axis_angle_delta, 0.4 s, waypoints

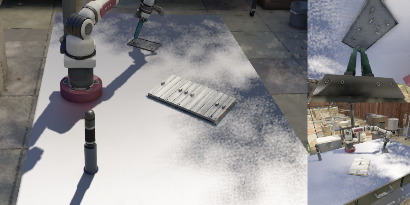R 261 459 42, -29 -1 -96, 0 -100 1, 11. Camera 69 -1439 925, 13 82 -56, 99 -12 7

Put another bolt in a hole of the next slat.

position: 0.1 0.3 -2.6; rotation: 0.69 0.71 -0.15 1.0
